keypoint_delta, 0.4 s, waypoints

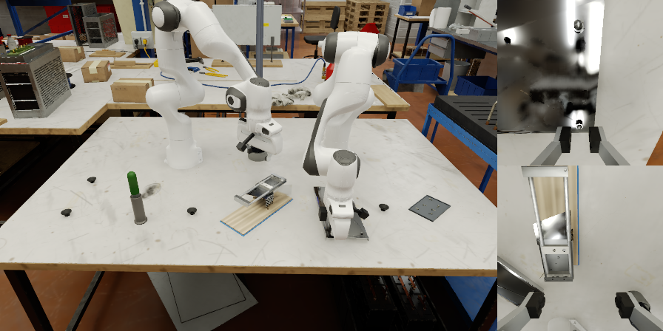R 38 610 1126, 0 100 0, -74 0 68, 80. L 289 765 878, 0 100 -1, -3 -1 -100, 20. Camera 805, 0 51 86, 100 0 0

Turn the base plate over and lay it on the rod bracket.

R500500500 L500513501
